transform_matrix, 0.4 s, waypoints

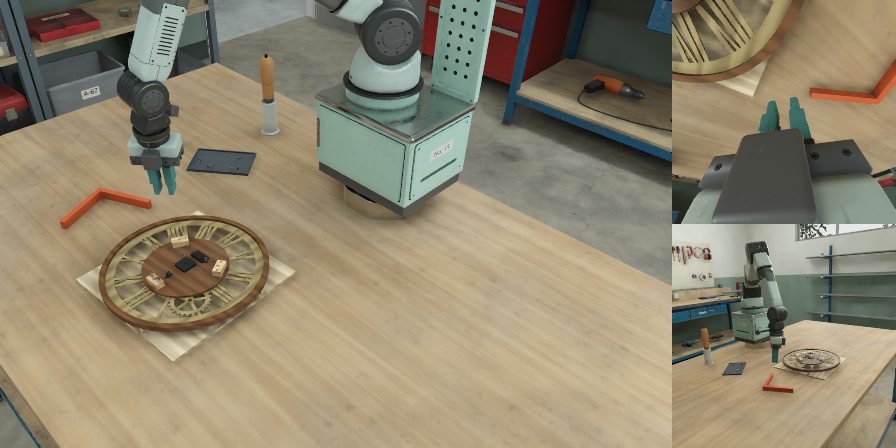R 388 -276 71, -7 -7 -99, 68 -73 0, 18. Camera 889 698 791, -57 -54 -62, -70 71 2
matrix: 0.729 0.681 -0.074 0.388 0.677 -0.732 -0.069 -0.276 -0.101 0.001 -0.995 0.071; gripper: 0.018

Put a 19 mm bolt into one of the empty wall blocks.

matrix: 0.748 0.519 -0.413 0.328 0.458 -0.855 -0.245 -0.324 -0.480 -0.005 -0.877 0.066
